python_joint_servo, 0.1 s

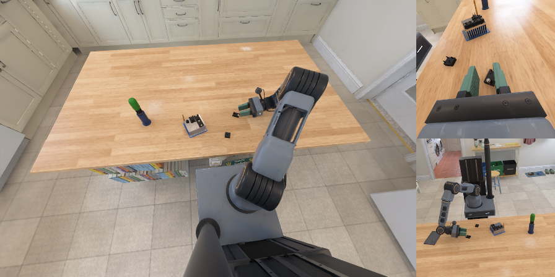R joints 32 54 93 54 93 27, 474 -78 50, -1 96 -28, 100 1 1, 30. Torso joints 405. Base. Camera 4 159 654, 47 -5 -88, -11 -99 0
arm.servo_j([0.555, 0.939, 1.623, 0.943, 1.617, 0.475])
arm.gripper.move(0.030)
torso.move(0.405)
base.move(0.000, 0.000, 0.000)

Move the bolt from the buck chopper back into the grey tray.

arm.servo_j([0.525, 0.983, 1.543, 0.878, 1.685, 0.479])
arm.gripper.move(0.029)
